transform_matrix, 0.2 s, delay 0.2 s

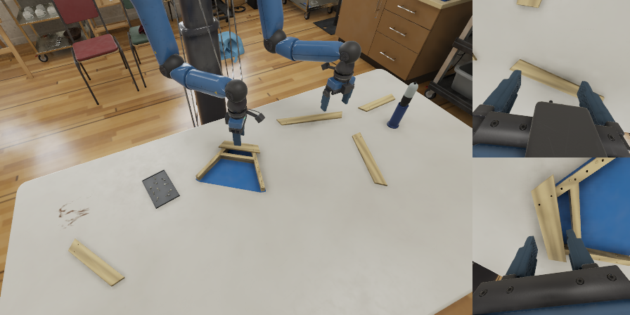R 405 -37 82, -1 0 -100, 81 -59 -1, 48. L 433 383 120, 0 0 -100, 0 -100 0, 94. Base. Camera 1095 -294 832, -61 21 -76, 39 92 -6
right matrix: 0.593 0.805 -0.008 0.405 0.805 -0.593 -0.001 -0.037 -0.006 -0.006 -1.000 0.082; gripper: 0.048
left matrix: 1.000 0.000 0.001 0.433 0.000 -1.000 -0.003 0.383 0.001 0.003 -1.000 0.120; gripper: 0.094
base: 0.000 0.000 0.000

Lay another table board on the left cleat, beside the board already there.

right matrix: 0.592 0.806 -0.009 0.405 0.806 -0.592 -0.002 -0.037 -0.007 -0.006 -1.000 0.081
left matrix: 1.000 -0.001 -0.001 0.433 -0.001 -1.000 -0.003 0.383 -0.001 0.003 -1.000 0.120
base: 0.017 0.009 -0.002
